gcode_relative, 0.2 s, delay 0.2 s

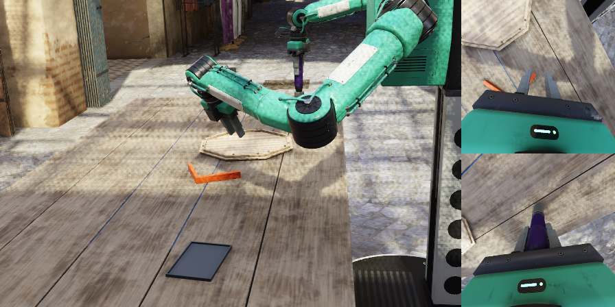R 384 -532 176, 0 0 -100, -35 -94 0, 33. L 525 216 143, -32 -38 -87, -77 63 0, 30. Base. Camera 268 1773 589, 17 -94 -31, -99 -16 -5

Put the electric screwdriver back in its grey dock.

T1 G91 G1 X0.7 Y-0.1 Z-2.7 A0.0 B0.0 C0.0 S23.4
